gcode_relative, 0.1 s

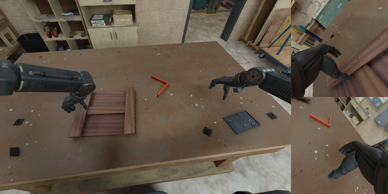R 542 -433 102, 0 0 -100, 94 34 0, 75, tips 12 -5 105, 18 83 106, 3 83 106, -10 84 102, -23 81 89. L 543 272 75, -1 0 -100, -6 -100 1, 66, tips 13 0 104, 20 -78 105, 5 -78 105, -9 -34 55, -18 -33 50. Base. Camera 131 -11 596, 65 -8 -76, -12 -99 0

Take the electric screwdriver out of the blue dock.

T1 G91 G1 X0.0 Y0.0 Z0.0 A0.0 B0.0 C0.0 S75.3
T2 G91 G1 X0.0 Y0.0 Z0.0 A0.0 B0.0 C0.0 S66.6
